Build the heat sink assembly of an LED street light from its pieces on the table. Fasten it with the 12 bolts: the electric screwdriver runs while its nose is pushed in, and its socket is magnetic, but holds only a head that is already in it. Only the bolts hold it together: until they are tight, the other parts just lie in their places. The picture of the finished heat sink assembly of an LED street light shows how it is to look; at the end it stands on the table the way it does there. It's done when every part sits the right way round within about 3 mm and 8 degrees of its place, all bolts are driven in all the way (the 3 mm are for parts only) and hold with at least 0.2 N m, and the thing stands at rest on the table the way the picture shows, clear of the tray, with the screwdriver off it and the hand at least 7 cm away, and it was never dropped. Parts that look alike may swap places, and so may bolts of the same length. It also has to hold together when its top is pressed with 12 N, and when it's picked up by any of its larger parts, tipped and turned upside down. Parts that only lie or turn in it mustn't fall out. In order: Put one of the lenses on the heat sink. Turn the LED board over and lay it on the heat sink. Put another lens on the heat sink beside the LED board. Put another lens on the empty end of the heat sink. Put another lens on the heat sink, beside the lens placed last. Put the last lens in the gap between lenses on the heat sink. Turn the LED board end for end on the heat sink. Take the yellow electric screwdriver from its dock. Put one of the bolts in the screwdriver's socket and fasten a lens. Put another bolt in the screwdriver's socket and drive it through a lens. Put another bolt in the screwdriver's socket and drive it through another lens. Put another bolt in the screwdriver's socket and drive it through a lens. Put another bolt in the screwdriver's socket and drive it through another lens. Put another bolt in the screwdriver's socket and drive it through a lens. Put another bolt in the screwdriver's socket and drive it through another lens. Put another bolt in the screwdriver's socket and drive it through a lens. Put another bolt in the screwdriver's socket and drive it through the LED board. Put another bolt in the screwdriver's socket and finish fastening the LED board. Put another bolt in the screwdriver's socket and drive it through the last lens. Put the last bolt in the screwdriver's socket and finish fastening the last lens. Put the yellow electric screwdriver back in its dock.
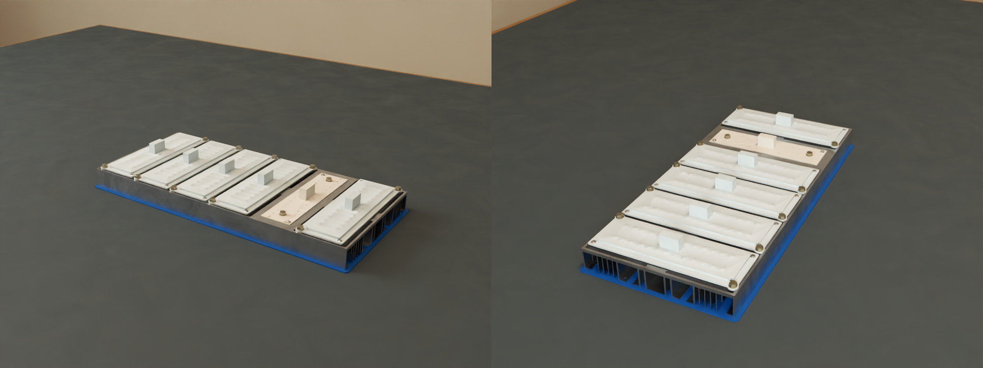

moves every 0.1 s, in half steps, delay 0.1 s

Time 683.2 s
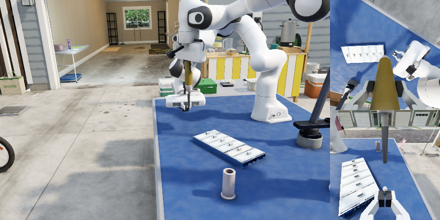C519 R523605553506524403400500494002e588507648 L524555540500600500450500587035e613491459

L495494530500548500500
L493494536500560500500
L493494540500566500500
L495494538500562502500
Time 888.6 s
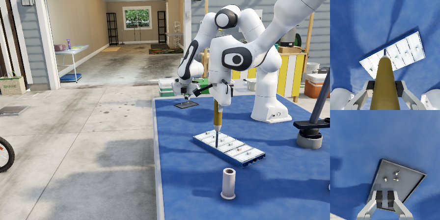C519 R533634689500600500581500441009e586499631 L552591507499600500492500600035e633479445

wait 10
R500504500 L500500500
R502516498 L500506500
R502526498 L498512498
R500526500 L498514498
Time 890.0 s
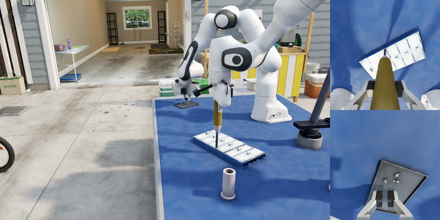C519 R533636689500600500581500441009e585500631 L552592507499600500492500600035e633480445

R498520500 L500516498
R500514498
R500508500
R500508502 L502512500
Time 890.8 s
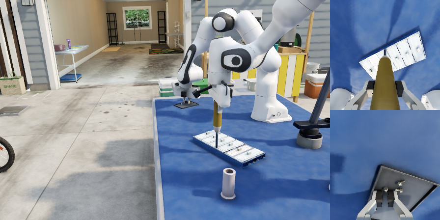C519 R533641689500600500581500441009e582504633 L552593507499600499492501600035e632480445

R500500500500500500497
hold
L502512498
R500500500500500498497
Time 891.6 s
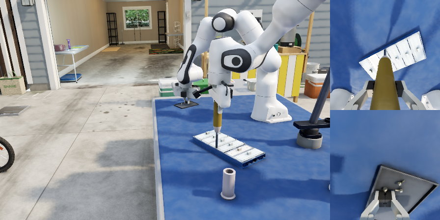C519 R533641689501600500581499441001e582504633 L552593507499600500492500600035e632480445

hold
hold
hold
hold
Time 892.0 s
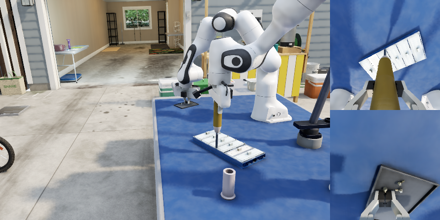C519 R533641689500600500581500441002e582504633 L552593507499600500492500600035e632480445

L502512498
L500512498
hold
hold
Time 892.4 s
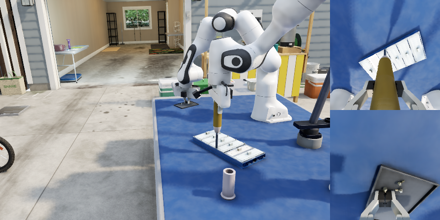C519 R533641689500600500581500441002e582504633 L552593507499600500492500600035e632480446

hold
hold
L502512500
hold
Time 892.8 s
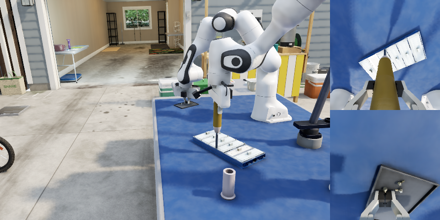C519 R533641689500600500581500441002e582504633 L552593507499600500492500600035e632480446

hold
L502512498
hold
hold
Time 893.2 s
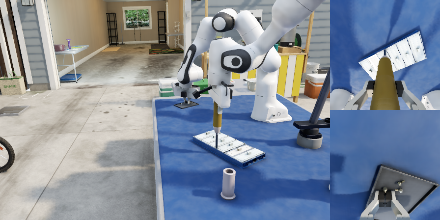C519 R533641689500600500581500441002e582504633 L552593507499600500491500600035e632480446

L500512500
hold
hold
L502512498
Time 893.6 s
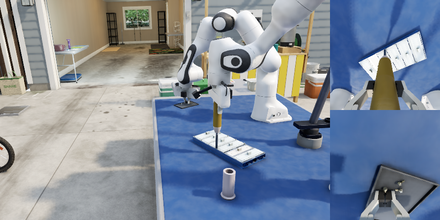C519 R533641689500600500581500441002e582504633 L551593507499600499492501600035e631480446

hold
hold
hold
hold
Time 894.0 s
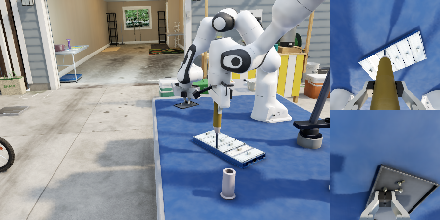C519 R533641689500600500581500441002e582504633 L552593507499600499492501600035e632480446

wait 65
R500492500 L502504500
R500478498 L500492500
R498456496498494500500 L500472500
R498440496496484498500 L500452498502500500500
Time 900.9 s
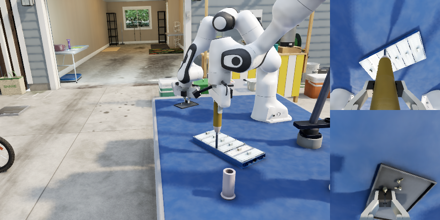C519 R533638689500600500581500442002e585501631 L552592507499600499492501600035e633480445

R498426494490468500500 L492434508
R502424490482450501500 L475430525
R511424478476438503500 L460434545
R521426459474434505500 L450438558
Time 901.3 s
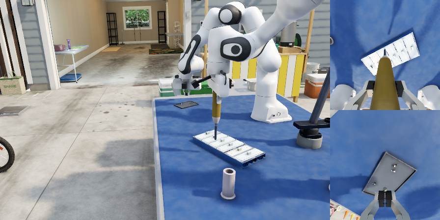C519 R533623687501600491595496468002e596492631 L548579510499600500492500600035e634479445

R530428439476436509500 L446444564
R537434425478440511500 L444448566
R539440417476440511500 L444448566
R541446415474438513500 L444446566
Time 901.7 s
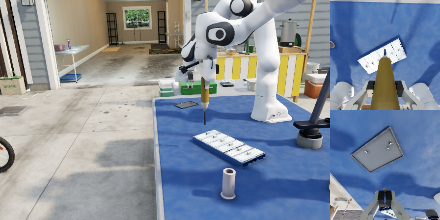C519 R538610675501597477600501509002e608485628 L538569522500600500492500600035e627482449

R539448415473438519500 L446448564
R537452415473438523500 L450454556
R531456413473438523500 L463464543
R523462409473438525500 L477476531
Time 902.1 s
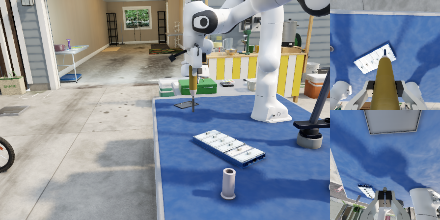C519 R547597655502591459580523555002e626478621 L526557537500600500492500600035e614490457

R517468405473440529500 L489488520
R515474400471442533500
R509480398471444535500
R503486398473446537500 L500496500
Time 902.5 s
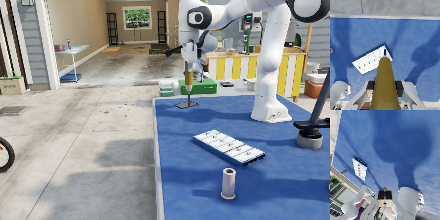C519 R550591638503584446547547575002e633477618 L524555540499600500492500600035e612492459

R499494396473448539500 L500496500
R494498394473450543500
R488502392470452545500
R481506395470454547500
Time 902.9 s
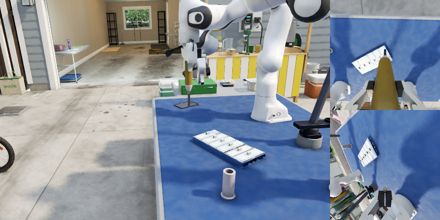C519 R550590616504573432499568573002e635477616 L524555540499600500492500600035e612492459

R477510399472456549500
R475512403472460551500
R471516405470462553500
R465522407470464555500
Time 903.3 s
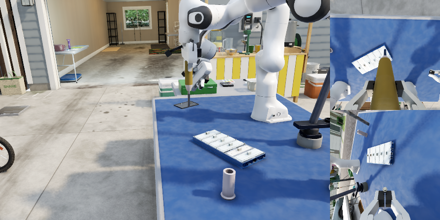C519 R545591594505560420451571550002e627477615 L524555540499600500492500600035e612492459

R459528411470468555500
R453530414472470557500
R449534416470472559500
R447536416470476559500
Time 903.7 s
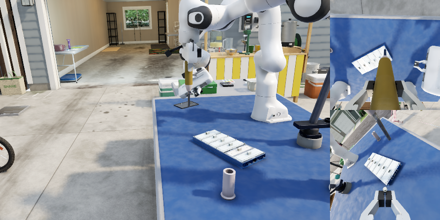C519 R535597573506543410412546516002e606484612 L524555540499600500492500600035e612491459

R451536420472480555500
R454532426476484549500
R466526441481490537500
R479516461487496526500
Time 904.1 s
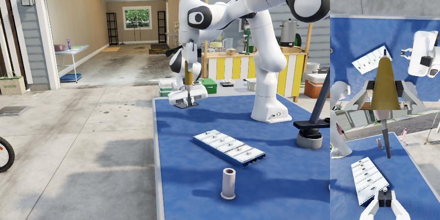C519 R526603559507530405401513497002e593491609 L524555540499600500492500600035e612491459

R491508480494500514500
hold
hold
R498500502500500500500
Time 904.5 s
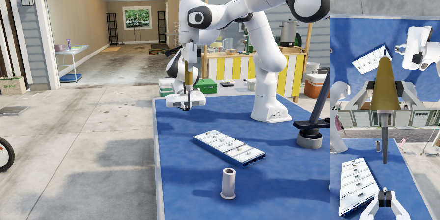C519 R523605553506525403400501494002e589494608 L524555540499600500492500600035e612492459

hold
R500500500
hold
hold
hold
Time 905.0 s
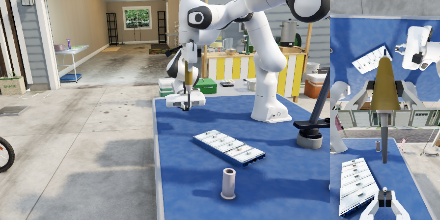C519 R523605553506525403400501494002e589494608 L524555540499600500492500600035e612492459

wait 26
L500498502
L498496512500494500500
L495496526500488500500
L493494538500484500500
L495492542500484500500
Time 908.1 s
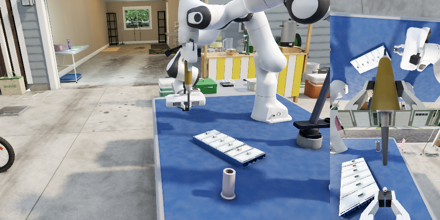C519 R523605553506525403400501494002e589494608 L524555543499600500487500599035e611493460

L495492540500482500500
L495492536500484500500
L495496526
L497498516
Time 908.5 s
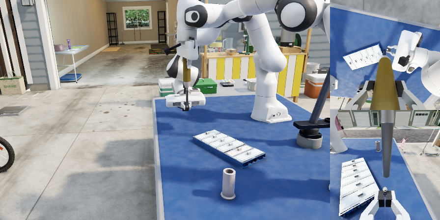C519 R523605553506525403400501494002e589494608 L523554551500600500475500597035e607498466

hold
hold
hold
hold
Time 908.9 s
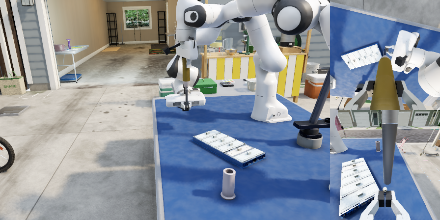C519 R523605553506525403400501494002e589494608 L522554553500600500474500597035e606500467

hold
hold
L500498500500498500500
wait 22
L502504502
L506512502
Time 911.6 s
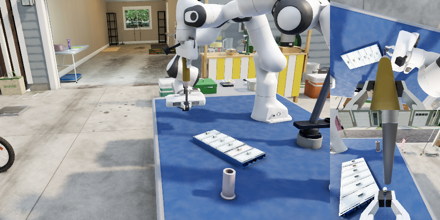C519 R523605553506525403400501494002e589494608 L522554553500600500473500596035e606500467

L506516502
L502514502
L500510500
L500508500
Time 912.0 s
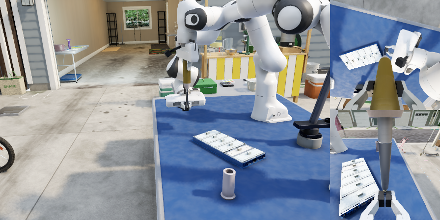C519 R523605553506525403400501494002e589494608 L523557554499600500473500596035e606500467

L500504500
L500502500
L500502500
hold
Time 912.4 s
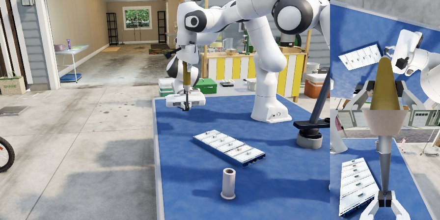C519 R523605553506525403400501494002e589494608 L523559554500600500473500596035e606500467

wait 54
R500500500500500500514
R500500500500500500510
hold
hold
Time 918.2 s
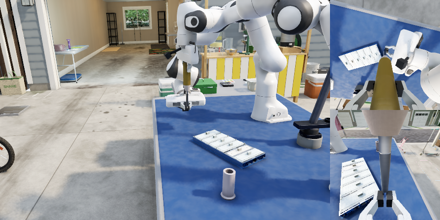C519 R523605553506525403400501494012e589494608 L523559554500600500473500596035e606500467

hold
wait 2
R498498512
R497494526
R502490548504500502500 L500496490
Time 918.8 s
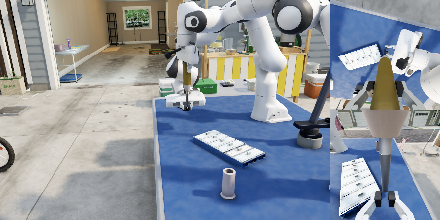C519 R523605554506525403400501494012e589494608 L523559554500600500473500596035e606500467

R516490565510498506500 L503494474
R533490581518498509500 L517496461
R549492590524496511500 L538504451
R555492592530494513500 L560514450
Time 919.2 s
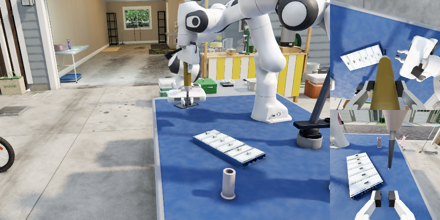C519 R526603567505532405400497493012e595490612 L524559549499600500473500596035e609496464

R555496594532494513503 L574522446
R549496600532492513500 L584526447
R541498605532492513500 L586526449
R532498607532490513500 L584526447
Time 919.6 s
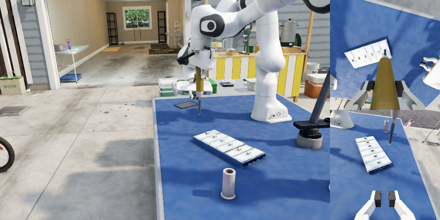C519 R538602588505551414401490488015e609482615 L539563538499600501473499596035e622485454

R528500611532490513500 L584526447
R518500615532490511500 L584526445
R510500614532492509500 L584526445
R502506614532490509500 L582528445
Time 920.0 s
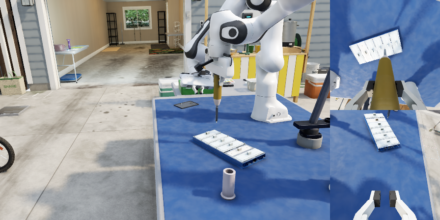C519 R544602611504569428404484479015e619479618 L557570526499600501473499596035e638479446

R496510614532490511500 L582528447
R488520614534488509500 L582530447
R482526611536488509500 L580530449
R474540607534488509500 L563538458
